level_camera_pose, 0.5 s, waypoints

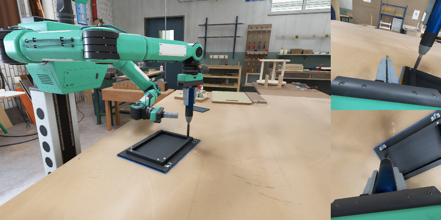R 106 201 837, 0 100 0, -78 0 -63, 35. L 54 307 963, 98 5 -20, -20 0 -98, 2. Base. Camera 391, 0 28 96, 100 0 0
R527550459500600500422500437035 L514577491598505480480500402002 B500500500

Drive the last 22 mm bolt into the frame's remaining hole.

R524539466500600500422500437000 L514577491598505480480500402000
